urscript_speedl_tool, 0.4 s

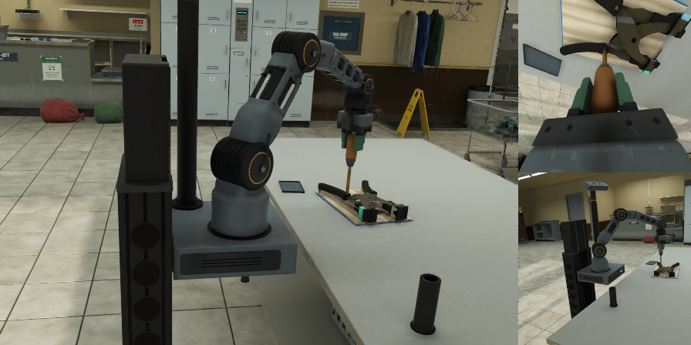R 309 369 1553, 0 100 1, 70 0 -71, 34. Base. Camera 567, 1 29 96, 100 -5 0

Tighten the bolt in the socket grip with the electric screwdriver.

speedl(in_tool([0.071, 0.029, -0.067, 0.00, 0.00, 0.00]), a=5)
rq_move(190)
set_base([0.000, 0.000, 0.000])
